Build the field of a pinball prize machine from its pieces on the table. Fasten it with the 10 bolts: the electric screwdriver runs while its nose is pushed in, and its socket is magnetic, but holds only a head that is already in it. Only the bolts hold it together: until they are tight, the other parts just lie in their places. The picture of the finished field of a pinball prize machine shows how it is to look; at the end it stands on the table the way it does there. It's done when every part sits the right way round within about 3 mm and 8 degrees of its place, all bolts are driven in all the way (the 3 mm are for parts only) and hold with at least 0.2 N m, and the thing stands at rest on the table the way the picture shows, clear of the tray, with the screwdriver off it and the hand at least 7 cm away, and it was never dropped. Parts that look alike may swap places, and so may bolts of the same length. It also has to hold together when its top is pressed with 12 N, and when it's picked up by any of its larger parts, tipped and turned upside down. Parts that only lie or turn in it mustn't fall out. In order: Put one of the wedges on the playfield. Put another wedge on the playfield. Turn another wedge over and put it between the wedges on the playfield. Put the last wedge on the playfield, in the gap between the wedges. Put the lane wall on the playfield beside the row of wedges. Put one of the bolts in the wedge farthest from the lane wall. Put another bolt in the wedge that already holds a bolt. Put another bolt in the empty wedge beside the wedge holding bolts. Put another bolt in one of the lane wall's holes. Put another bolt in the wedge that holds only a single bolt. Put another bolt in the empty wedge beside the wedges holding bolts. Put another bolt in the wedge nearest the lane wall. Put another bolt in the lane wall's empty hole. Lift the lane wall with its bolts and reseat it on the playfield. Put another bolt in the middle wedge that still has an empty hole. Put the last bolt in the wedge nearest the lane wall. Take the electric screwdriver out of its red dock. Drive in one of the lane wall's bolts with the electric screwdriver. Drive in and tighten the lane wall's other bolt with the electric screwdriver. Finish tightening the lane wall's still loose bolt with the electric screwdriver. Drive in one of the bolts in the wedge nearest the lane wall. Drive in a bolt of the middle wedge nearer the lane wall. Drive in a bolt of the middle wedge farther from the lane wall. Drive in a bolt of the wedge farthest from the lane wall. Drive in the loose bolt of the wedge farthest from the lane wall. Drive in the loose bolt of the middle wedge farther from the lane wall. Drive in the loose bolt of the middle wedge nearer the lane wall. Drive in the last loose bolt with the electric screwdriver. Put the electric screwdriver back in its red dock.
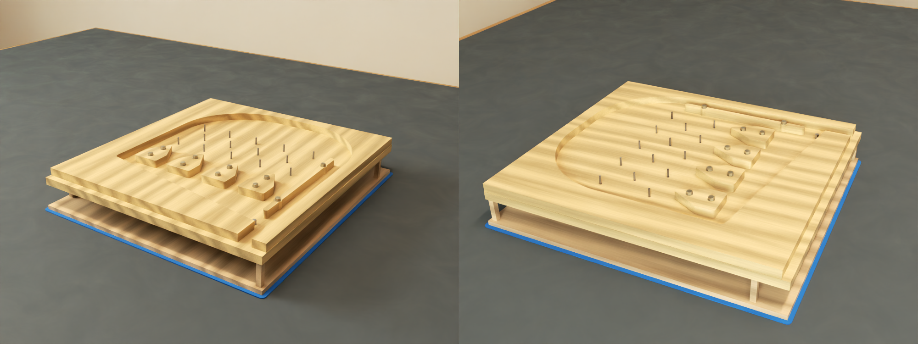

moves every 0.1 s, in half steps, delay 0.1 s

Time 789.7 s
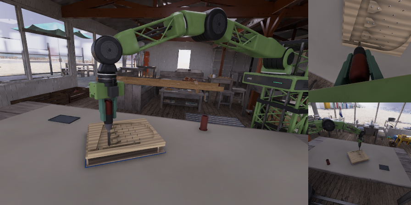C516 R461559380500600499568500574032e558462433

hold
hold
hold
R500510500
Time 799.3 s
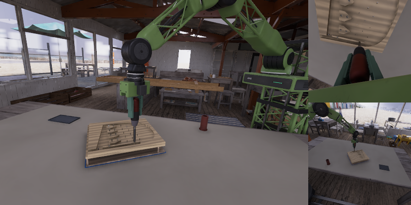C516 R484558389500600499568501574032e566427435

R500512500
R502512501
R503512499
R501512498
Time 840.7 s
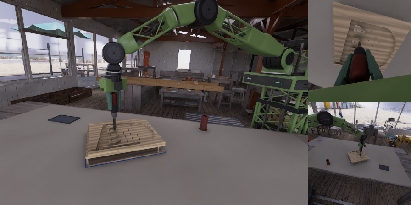C516 R458560414501600499568500574032e553443452

R500508500
hold
R500508500
hold
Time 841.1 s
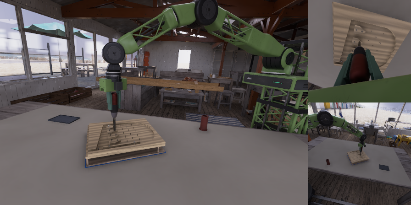C516 R458560414501600499568500574032e553443452

R502508501
hold
R500508500
hold
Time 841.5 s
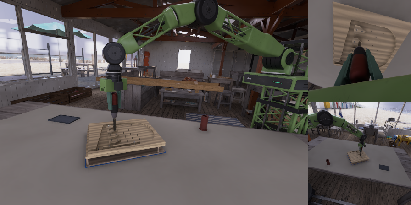C516 R458560414500600499568501574032e553443452

hold
hold
hold
hold
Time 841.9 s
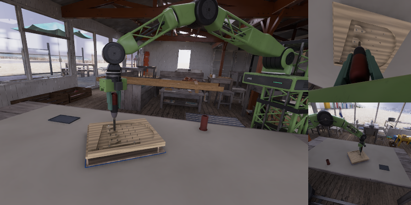C516 R458560414501600499568500574032e553443452

hold
R500502500
R500496500
R502490501
R500486500
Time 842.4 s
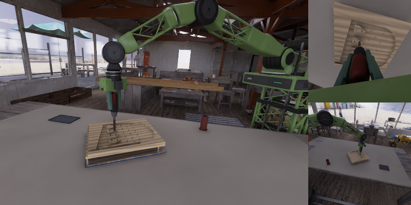C516 R458559414501600499568500574032e553443452

R500480500
R498484503
R493490510
R487490520
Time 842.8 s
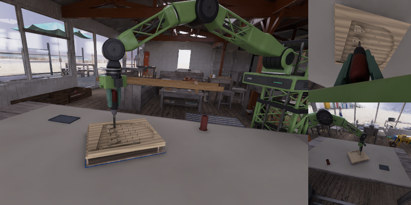C516 R457557414501600499568500574032e553441453

R483492530
R480498535
R482502531
R486502522
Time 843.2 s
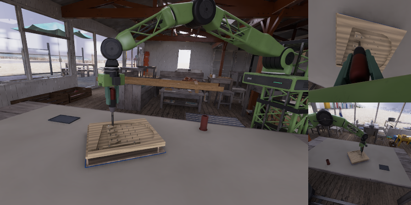C516 R454556421501600499568500574032e552442456

R492498512
hold
hold
hold
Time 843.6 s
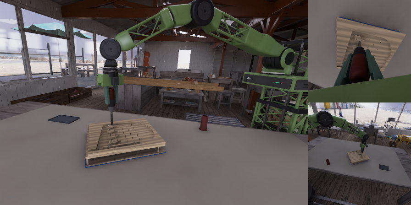C516 R452556423501600499568500574032e551443458

R500500500
hold
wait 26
R501498503
R504498505
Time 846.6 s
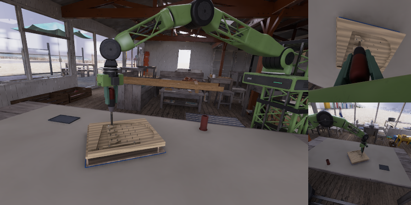C516 R452556423501600499568500574032e551443458

R505500508
R505500508
R505500508
R505500508
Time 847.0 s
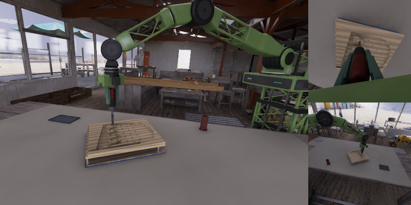C516 R453557424501600499568500574032e551442459

hold
hold
hold
hold
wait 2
